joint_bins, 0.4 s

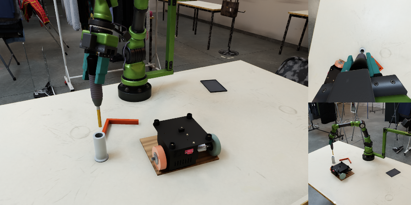R joints -8 18 -53 85 -150 -75 -140, 380 -286 292, 18 -30 -94, -88 -47 -2, 38. Camera 999 -427 557, -77 42 -49, 47 88 2

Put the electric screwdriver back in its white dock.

133 135 130 141 127 152 116 77
